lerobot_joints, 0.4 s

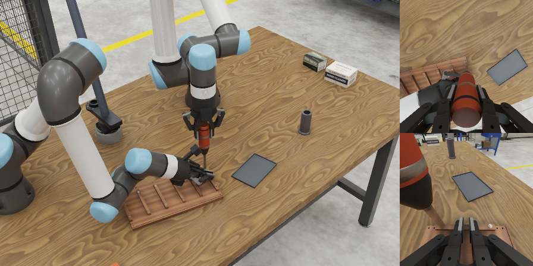R joints 29 41 124 211 54 150, 444 108 44, 22 80 -56, 96 -27 0, 10. L joints 22 -5 118 115 89 -8, 405 133 191, 1 -2 -100, 50 87 -1, 37. Camera 1312 -627 1140, -60 49 -63, 65 76 -2
{"right_j1.pos": 28.9, "right_j2.pos": 40.8, "right_j3.pos": 123.8, "right_j4.pos": 210.6, "right_j5.pos": 53.7, "right_j6.pos": 150.3, "right_grip.pos": 12, "left_j1.pos": 21.9, "left_j2.pos": -4.8, "left_j3.pos": 118.5, "left_j4.pos": 114.7, "left_j5.pos": 89.2, "left_j6.pos": -8.0, "left_grip.pos": 44}

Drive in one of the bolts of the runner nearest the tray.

{"right_j1.pos": 29.0, "right_j2.pos": 41.0, "right_j3.pos": 123.8, "right_j4.pos": 210.1, "right_j5.pos": 53.9, "right_j6.pos": 150.2, "right_grip.pos": 12, "left_j1.pos": 21.8, "left_j2.pos": -4.5, "left_j3.pos": 119.0, "left_j4.pos": 115.3, "left_j5.pos": 88.9, "left_j6.pos": -8.2, "left_grip.pos": 0}
